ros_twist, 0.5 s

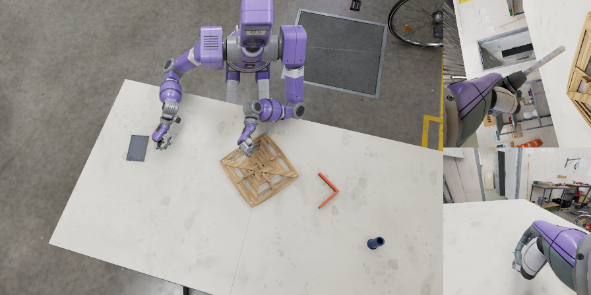R 459 -440 52, 45 21 -87, 52 -85 7, 0, tips 17 41 106, 19 54 108, 6 45 63, -10 43 56. L 565 -1 211, 83 46 -32, -54 82 -19, 0, tips 35 -64 102, 20 -39 67, 6 -38 66, -10 -35 60. Base. Camera 1170 -88 1689, -40 -4 -92, -1 100 -3

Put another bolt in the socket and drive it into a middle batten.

right_twist: {linear: {x: 0.053, y: 0.129, z: 0.031}, angular: {x: 0.17, y: -0.19, z: 0.65}}
right_gripper: {position: 0.000}
right_thumb: {thumb_x: 0.000, thumb_y: 0.000, thumb_z: 0.000}
right_index: {index_x: 0.000, index_y: 0.000, index_z: 0.000}
right_middle: {middle_x: 0.000, middle_y: 0.000, middle_z: 0.000}
right_ring: {ring_x: 0.000, ring_y: 0.000, ring_z: 0.000}
left_twist: {linear: {x: 0.016, y: -0.001, z: 0.044}, angular: {x: -0.36, y: -0.24, z: 0.03}}
left_gripper: {position: 0.000}
left_thumb: {thumb_x: 0.000, thumb_y: 0.000, thumb_z: 0.000}
left_index: {index_x: 0.000, index_y: 0.000, index_z: 0.000}
left_middle: {middle_x: 0.000, middle_y: 0.000, middle_z: 0.000}
left_ring: {ring_x: 0.000, ring_y: 0.000, ring_z: 0.000}
cmd_vel: {linear: {x: 0.000, y: 0.000}, angular: {z: 0.000}}
